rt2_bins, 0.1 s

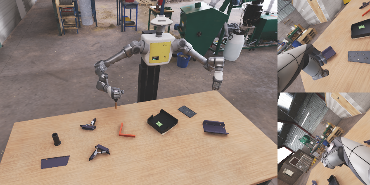R 585 -467 1080, 35 94 0, 94 -35 0, 0, tips 22 61 117, 21 38 77, 6 37 77, -10 33 71. L 612 329 1016, 0 0 -100, -90 43 0, 22, tips 15 -32 134, 25 -70 135, 7 -70 135, -12 -70 132. Base. Camera 1673 -723 1892, -77 26 -58, 29 95 4

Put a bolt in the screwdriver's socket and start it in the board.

0 127 128 128 128 128 128 255 128 128 128 128 128 128 128 128 128 128 128 128 128 128 128 128 128 128 202 128 128 128 128 128 128 128 128 128 128 128 128 128 129 128
